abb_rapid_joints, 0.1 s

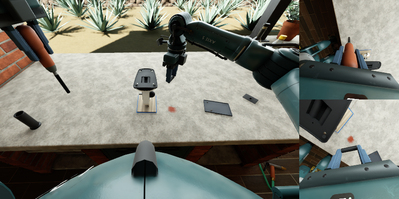R joints 89 23 -79 75 -94 100 -3, 544 -116 225, 0 0 -100, 81 -59 0, 48. L joints 131 54 -104 95 -65 107 112, 426 289 396, 0 0 -100, 94 -35 0, 34. Torso joints 368. Base. Camera 109 -2 535, 68 -2 -73, -3 -100 0
T_ROB_R: MoveAbsJ [89.0,23.4,-78.9,74.8,-93.8,99.7,-3.0], vmax, fine, tool0;
T_ROB_R: g_MoveTo 47.8;
T_ROB_L: MoveAbsJ [130.6,53.9,-103.8,95.5,-64.5,107.0,112.3], vmax, fine, tool0;
T_ROB_L: g_MoveTo 34.0;
Set_torso [367.8];
Set_base [0.0,0.0,0.0];

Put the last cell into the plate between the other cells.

T_ROB_R: MoveAbsJ [90.8,14.4,-79.4,66.5,-93.7,99.9,-16.1], vmax, fine, tool0;
T_ROB_R: g_MoveTo 41.4;
T_ROB_L: MoveAbsJ [130.7,53.9,-103.7,95.4,-64.5,107.1,112.3], vmax, fine, tool0;
T_ROB_L: g_MoveTo 0.0;
Set_base [0.0,0.1,0.0];
